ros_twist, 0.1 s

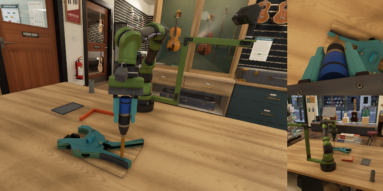R 503 138 183, 12 7 -99, 50 -87 0, 37. Camera 854 318 388, -89 -32 -31, -37 93 9

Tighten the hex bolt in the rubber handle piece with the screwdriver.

twist: {linear: {x: 0.002, y: -0.006, z: -0.005}, angular: {x: 0.00, y: 0.00, z: 0.00}}
gripper: {position: 0.001}
